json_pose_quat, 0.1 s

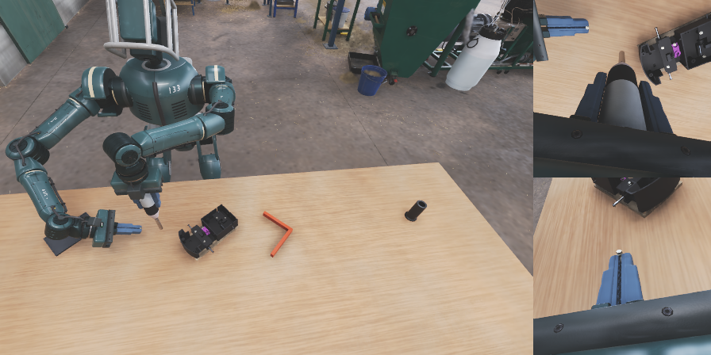R 522 -89 70, -14 85 -52, 99 8 -13, 2. L 546 1 246, 0 0 -100, 1 100 0, 37. Base. Camera 1007 230 863, -64 15 -75, 16 99 6
{"right": {"position": [0.522, -0.089, 0.070], "rotation": [0.397, -0.612, -0.619, -0.291], "gripper": 0.002}, "left": {"position": [0.546, 0.001, 0.246], "rotation": [0.001, 0.007, 1.000, 0.000], "gripper": 0.037}, "base": [0.000, 0.000, 0.000]}

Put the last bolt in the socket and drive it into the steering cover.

{"right": {"position": [0.535, -0.060, 0.076], "rotation": [0.435, -0.567, -0.611, -0.341], "gripper": 0.000}, "left": {"position": [0.546, 0.001, 0.248], "gripper": 0.000}}
